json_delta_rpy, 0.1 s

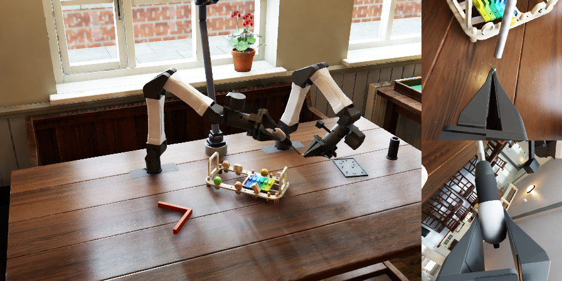R 345 119 219, 59 80 -14, -58 53 62, 34. L 328 255 102, 0 -75 -66, -99 -8 9, 2. Camera 1708 -642 952, -84 30 -44, 34 94 -1

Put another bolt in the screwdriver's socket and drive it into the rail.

{"right": {"grip": 0.32}, "left": {"grip": 0.00}}
